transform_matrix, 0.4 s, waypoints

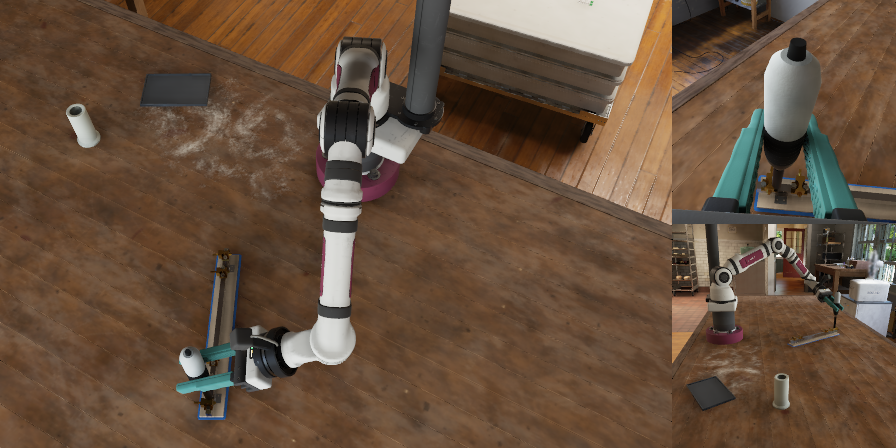R 559 9 900, 45 -77 -46, -86 -50 0, 30. Camera 763 382 1848, -48 -27 -84, -49 87 -1
matrix: 0.233 -0.865 0.445 0.559 -0.397 -0.502 -0.768 0.009 0.888 0.002 -0.460 0.900; gripper: 0.030

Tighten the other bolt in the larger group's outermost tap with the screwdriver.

matrix: 0.234 -0.865 0.444 0.559 -0.396 -0.502 -0.769 0.009 0.888 0.004 -0.460 0.896; gripper: 0.000
